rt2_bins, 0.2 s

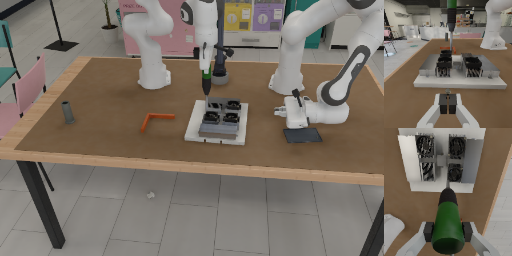R 432 -25 292, 0 2 -100, 100 0 0, 37. L 450 279 104, -1 -100 -1, -100 1 0, 2. Camera 1746 107 939, -80 -12 -59, -13 99 -3

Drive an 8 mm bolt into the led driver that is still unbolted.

0 128 127 128 128 128 128 255 128 128 128 128 128 128 242
